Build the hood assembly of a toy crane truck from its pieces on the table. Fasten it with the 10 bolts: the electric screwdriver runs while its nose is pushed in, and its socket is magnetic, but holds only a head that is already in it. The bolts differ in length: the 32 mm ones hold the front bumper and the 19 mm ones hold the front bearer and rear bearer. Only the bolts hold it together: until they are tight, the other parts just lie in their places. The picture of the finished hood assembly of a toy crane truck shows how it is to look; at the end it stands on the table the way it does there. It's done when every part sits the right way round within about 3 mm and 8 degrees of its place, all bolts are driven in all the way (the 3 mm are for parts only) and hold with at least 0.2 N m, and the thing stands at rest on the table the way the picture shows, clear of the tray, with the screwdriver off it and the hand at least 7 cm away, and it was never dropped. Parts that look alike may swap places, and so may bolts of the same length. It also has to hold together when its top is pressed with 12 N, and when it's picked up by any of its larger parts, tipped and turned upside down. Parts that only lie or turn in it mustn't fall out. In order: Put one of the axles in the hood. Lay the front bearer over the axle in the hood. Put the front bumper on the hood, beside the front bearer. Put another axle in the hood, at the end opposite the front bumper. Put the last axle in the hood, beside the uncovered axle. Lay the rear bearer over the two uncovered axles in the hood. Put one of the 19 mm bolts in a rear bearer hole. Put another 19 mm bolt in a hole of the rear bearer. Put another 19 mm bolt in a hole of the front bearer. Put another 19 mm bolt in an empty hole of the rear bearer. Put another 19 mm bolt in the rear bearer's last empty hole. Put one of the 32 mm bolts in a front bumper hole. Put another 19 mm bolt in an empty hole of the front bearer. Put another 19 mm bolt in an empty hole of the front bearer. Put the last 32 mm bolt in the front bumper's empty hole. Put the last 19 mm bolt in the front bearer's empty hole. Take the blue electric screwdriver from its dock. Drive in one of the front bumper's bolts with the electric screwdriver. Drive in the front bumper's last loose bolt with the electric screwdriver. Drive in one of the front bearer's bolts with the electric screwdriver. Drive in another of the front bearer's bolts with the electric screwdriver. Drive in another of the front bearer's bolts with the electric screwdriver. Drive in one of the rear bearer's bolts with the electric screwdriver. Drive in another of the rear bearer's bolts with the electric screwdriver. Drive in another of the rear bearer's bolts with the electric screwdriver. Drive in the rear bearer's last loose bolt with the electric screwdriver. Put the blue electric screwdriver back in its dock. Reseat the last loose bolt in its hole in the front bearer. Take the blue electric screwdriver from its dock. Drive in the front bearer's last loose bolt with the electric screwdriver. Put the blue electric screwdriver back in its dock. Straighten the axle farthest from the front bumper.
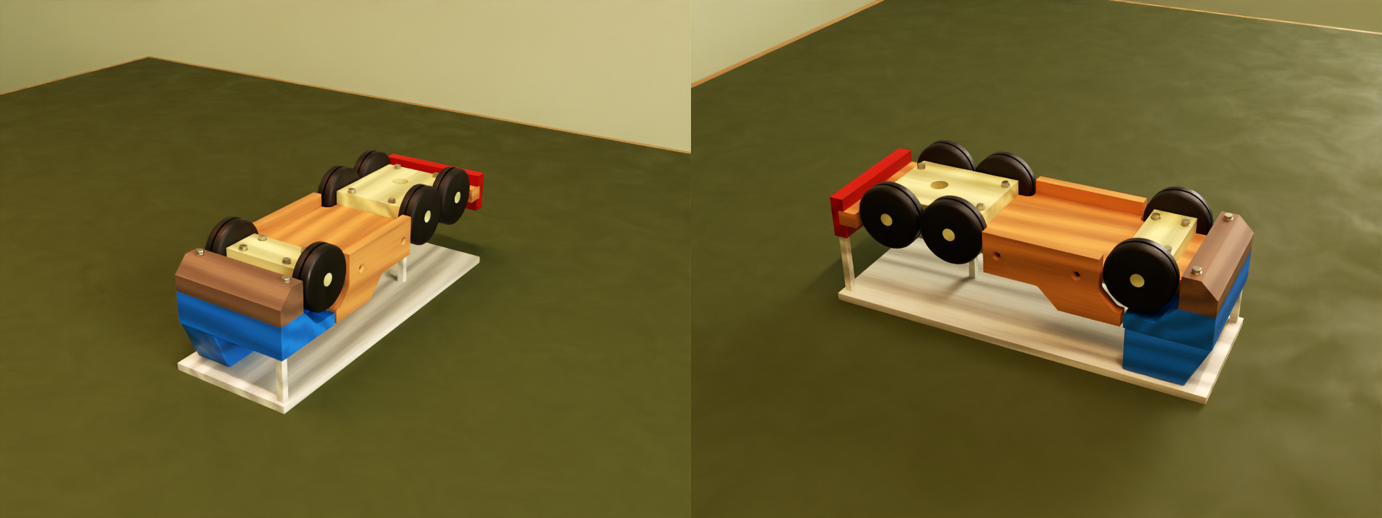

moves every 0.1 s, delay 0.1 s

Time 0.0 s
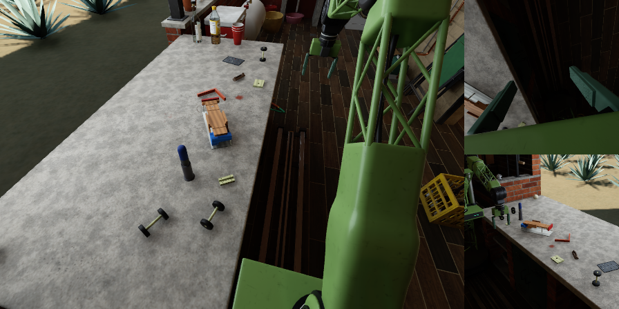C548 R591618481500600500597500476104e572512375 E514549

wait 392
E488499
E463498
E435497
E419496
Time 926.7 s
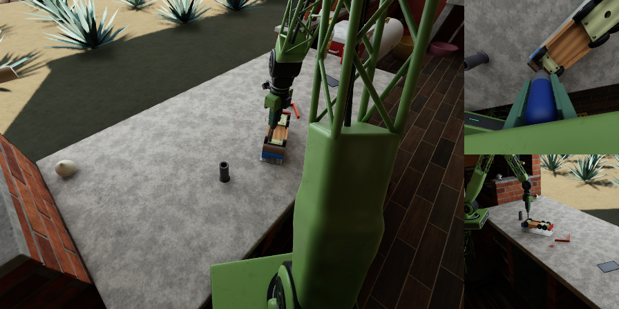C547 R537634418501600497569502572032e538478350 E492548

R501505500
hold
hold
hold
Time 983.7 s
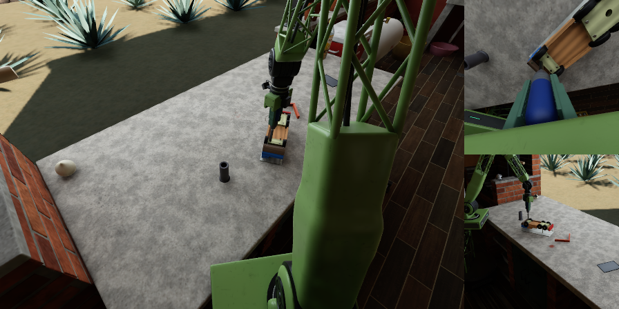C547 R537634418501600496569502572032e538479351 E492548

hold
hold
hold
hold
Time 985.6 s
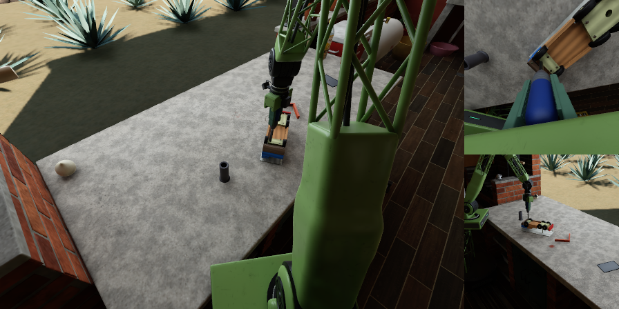C547 R537634418501600496569502572032e538479351 E492548

hold
hold
hold
hold
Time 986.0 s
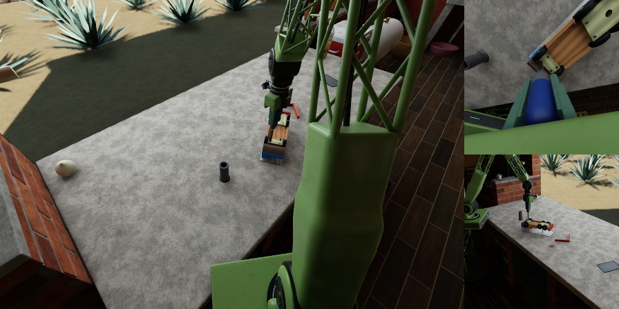C547 R537634418501600496569502572032e538479351 E492548

hold
hold
hold
hold
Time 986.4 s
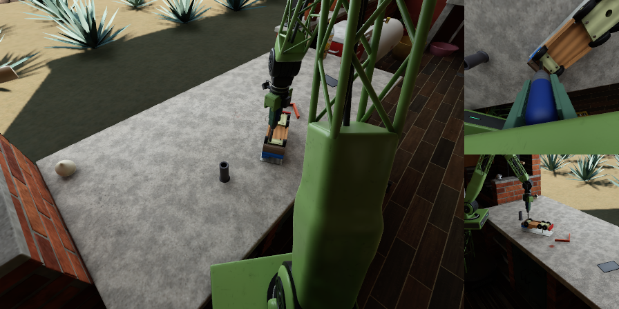C547 R537634418501600496569502572032e538479351 E492548

hold
hold
hold
hold
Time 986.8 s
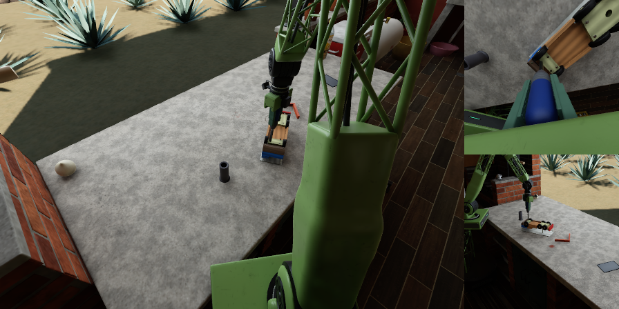C547 R537634418501600496569502572032e538479351 E492548

hold
hold
hold
hold
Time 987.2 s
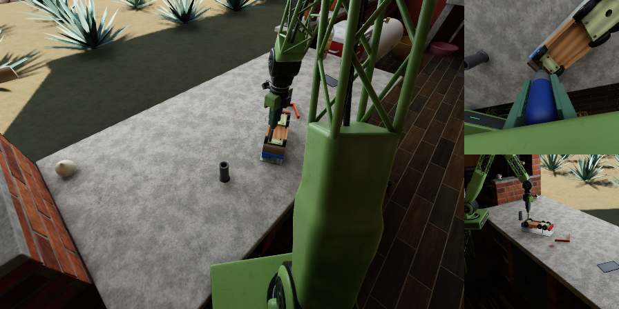C547 R537634418501600496569502572032e538479351 E492548

hold
hold
hold
hold
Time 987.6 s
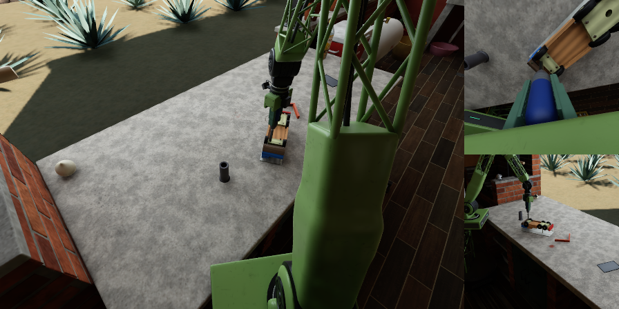C547 R537634418501600496569502572032e538479351 E492548

hold
hold
hold
hold
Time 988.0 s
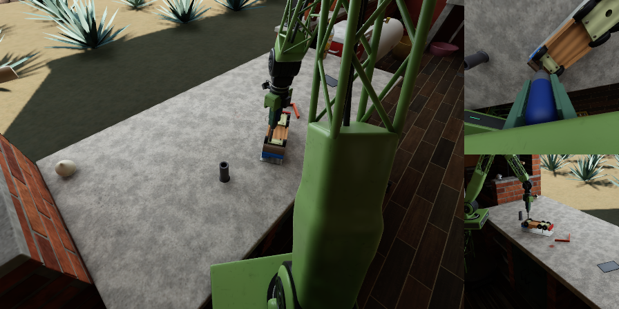C547 R537634418501600496569502572032e538479351 E492548

hold
hold
hold
hold
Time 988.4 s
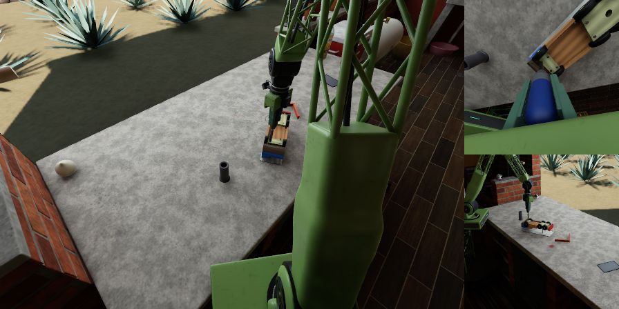C547 R537634418501600496569502572032e538479351 E492548

hold
hold
hold
hold
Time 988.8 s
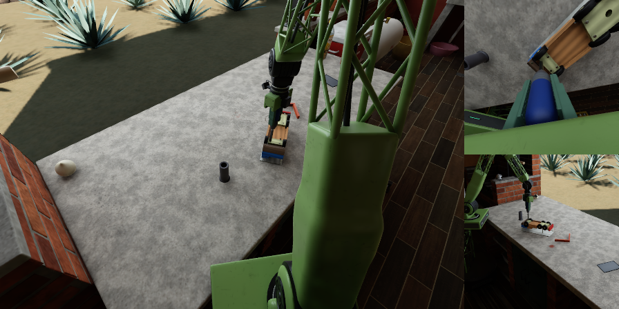C547 R537634418501600496569502572032e538479351 E492548

hold
hold
hold
hold
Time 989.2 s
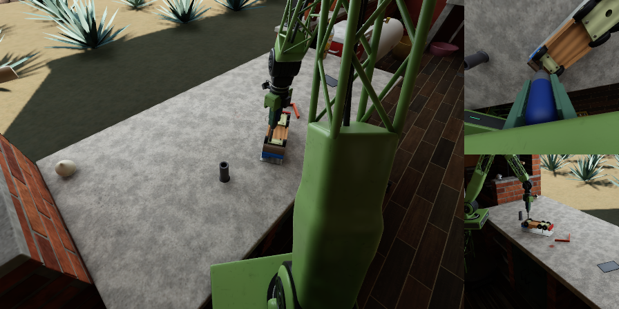C547 R537634418501600496569502572032e538479351 E492548

hold
hold
hold
hold
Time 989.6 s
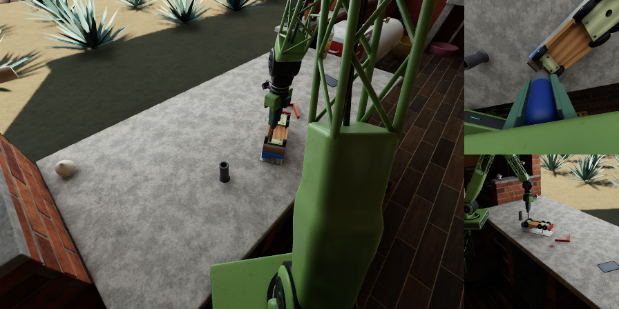C547 R537634418501600496569502572032e538479351 E492548

hold
hold
hold
hold
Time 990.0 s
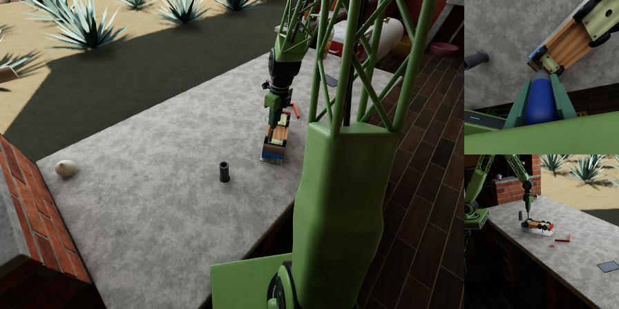C547 R537634418501600496569502572032e538479351 E492548

hold
hold
hold
hold
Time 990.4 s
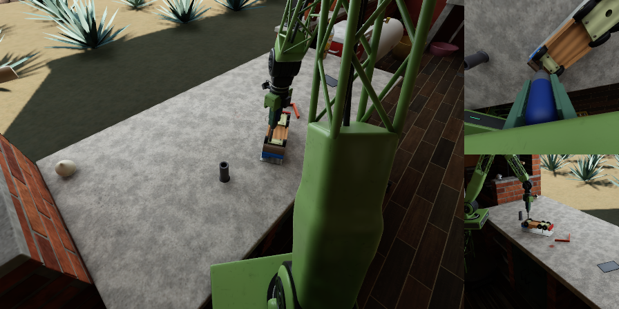C547 R537634418501600496569502572032e538479351 E492548

hold
hold
hold
hold
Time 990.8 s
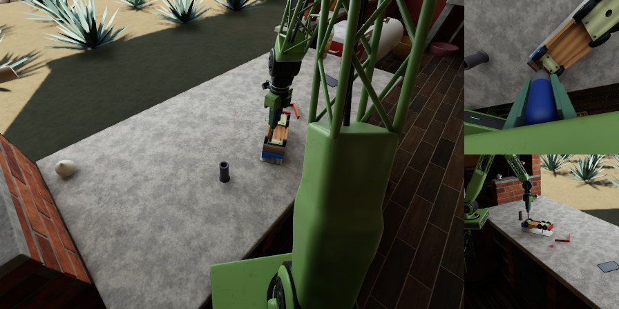C547 R537634418501600496569502572032e538479351 E492548

hold
hold
hold
hold
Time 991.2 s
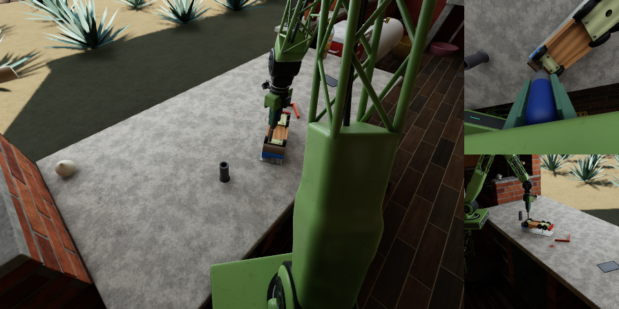C547 R537634418501600496569502572032e538479351 E492548

hold
hold
hold
hold
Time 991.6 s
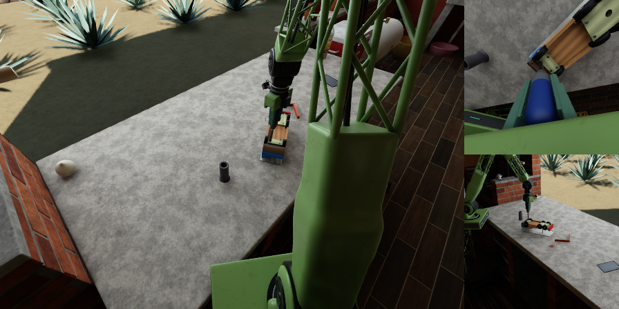C547 R537634418501600496569502572032e538479351 E492548

R501504501
R501503501
R501499502
R501495502
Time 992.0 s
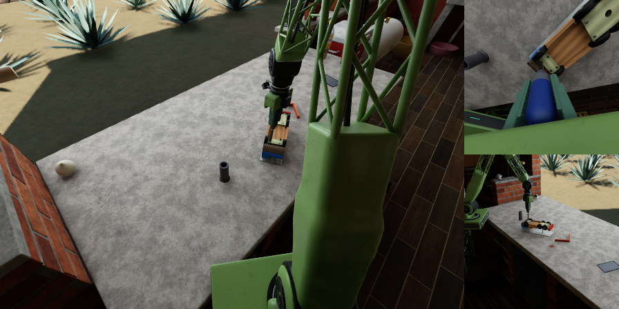C547 R537633418501600496569502572032e538478351 E492548

R501492501
R501488501
R500486500
R500488500
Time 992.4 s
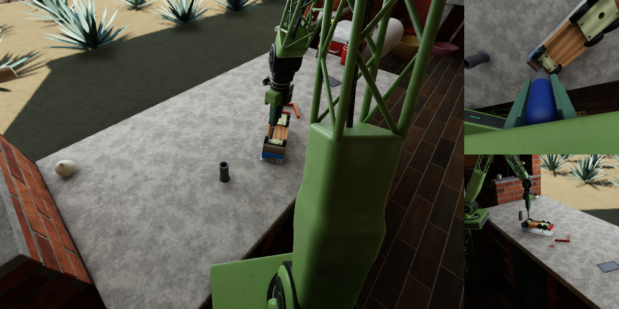C547 R537628419502600497569501572032e538476347 E492548

R500491500
R500493500
hold
hold
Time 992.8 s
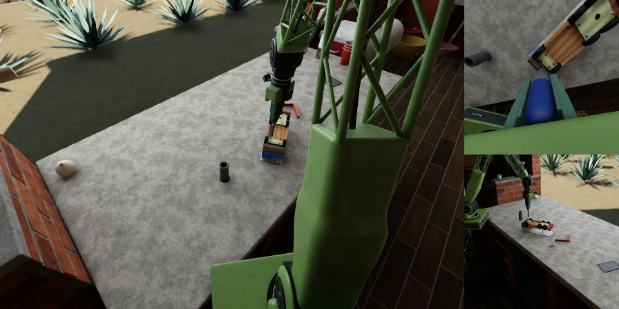C547 R537626419502600497569501572032e538475345 E492548

hold
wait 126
R500501500
R499503499
R499506499
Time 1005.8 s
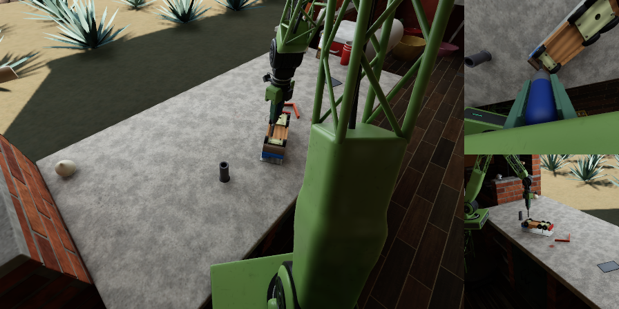C547 R537628418502600497569501572032e538476345 E492548

R499509499
R499509499
R499506499499500499500
hold
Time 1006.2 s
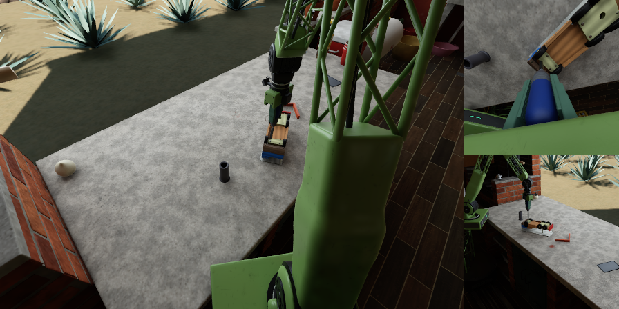C547 R537631418503600496569501572032e538477348 E492548

R500500500500500500500
hold
hold
hold
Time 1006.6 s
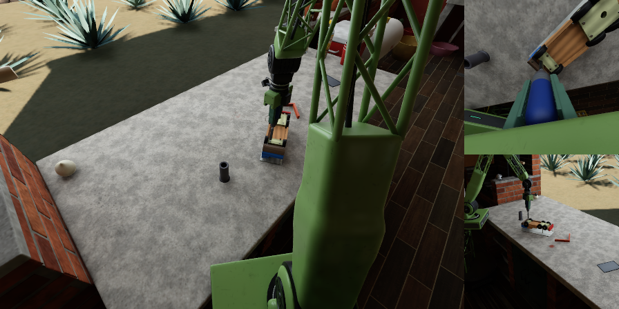C547 R537631418502600497569501572032e538477348 E492548

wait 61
R500500501
hold
hold
hold
hold
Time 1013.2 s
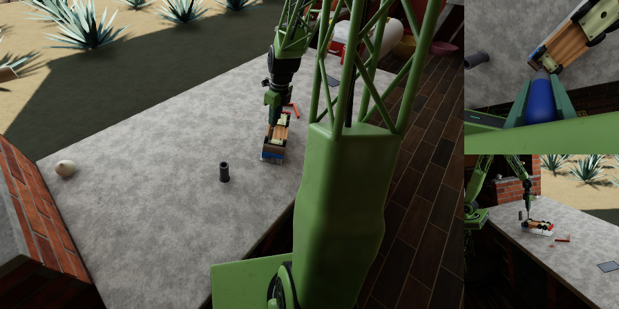C547 R537631418502600497569501572032e538477348 E492548

hold
hold
hold
hold
hold
hold
R500500500
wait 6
R500500500
hold
hold
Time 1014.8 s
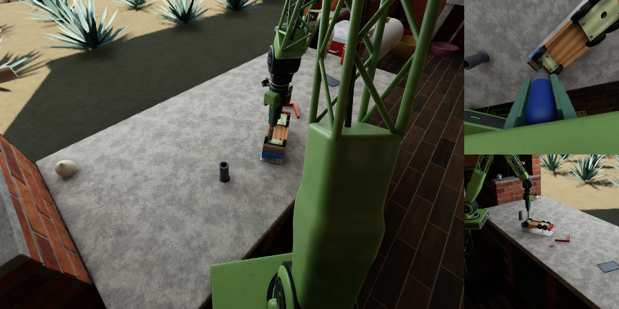C547 R537632418502600497569501572032e538477349 E492548

hold
R500500500
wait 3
R500500500
hold
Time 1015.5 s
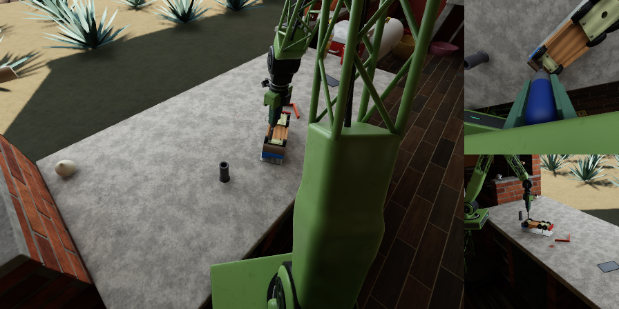C547 R537632418502600497569501572032e538477349 E492548

hold
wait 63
R500500500
hold
hold
